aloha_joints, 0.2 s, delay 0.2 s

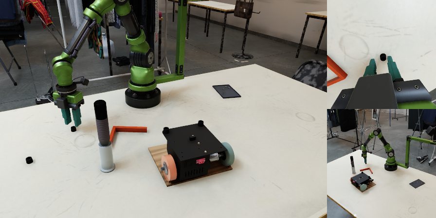R joints 52 26 -22 118 3 46 -50, 123 -343 43, 0 1 -100, -72 -70 0, 33. Camera 999 -427 557, -77 42 -49, 47 88 2
[0.901, 0.448, -0.384, 2.052, 0.051, 0.804, -0.866, 0.35]

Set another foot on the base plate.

[0.908, 0.452, -0.387, 2.049, 0.052, 0.801, -0.867, 0.35]
